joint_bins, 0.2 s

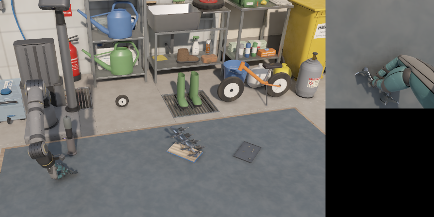R joints -5 46 -5 76 21 75 37, 482 103 787, -62 61 -50, 36 -35 -87, 0, tips 13 38 104, 18 43 105, 4 43 104. Torso joints 429. Base. Camera 1741 211 1843, -82 23 -52, 26 97 1

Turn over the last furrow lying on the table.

125 125 127 131 126 125 130 0 128 122 131 128 132 130 128 130 130 128 128 128 128
